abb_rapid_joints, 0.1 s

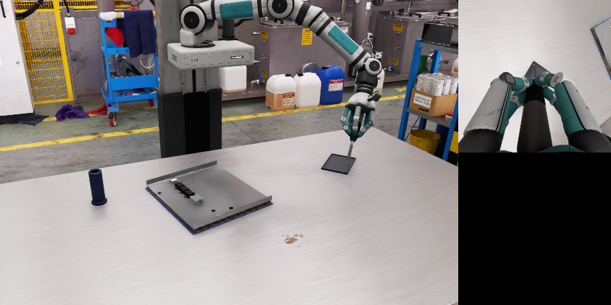R joints -48 73 55 -39 64 -132, 615 411 126, 37 -44 -82, -89 -42 -18, 22, tips 0 -20 146, 17 -10 146, 13 13 145, -7 16 145, -18 -1 145. Torso joints 780. Base. Camera 1704 -527 650, -85 35 -40, 38 93 0
MoveAbsJ [-48.4,73.2,54.5,-39.4,63.9,-132.4], vmax, fine, tool0;
g_MoveTo 21.6;
Set_thumb [0.0,-20.1,145.9];
Set_index [17.5,-10.1,145.8];
Set_middle [13.4,12.7,145.0];
Set_ring [-7.0,16.4,144.7];
Set_little [-18.3,-1.1,145.0];
Set_torso [780.0];
Set_base [0.0,0.0,0.0];

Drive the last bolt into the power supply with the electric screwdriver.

MoveAbsJ [-53.4,76.8,54.6,-50.4,67.3,-124.9], vmax, fine, tool0;
g_MoveTo 22.6;
Set_thumb [0.0,12.2,122.3];
Set_index [-23.4,8.8,105.9];
Set_middle [-13.6,-18.2,110.0];
Set_ring [12.1,-19.6,110.7];
Set_little [24.7,4.7,106.0];
Set_base [0.0,-0.2,0.0];
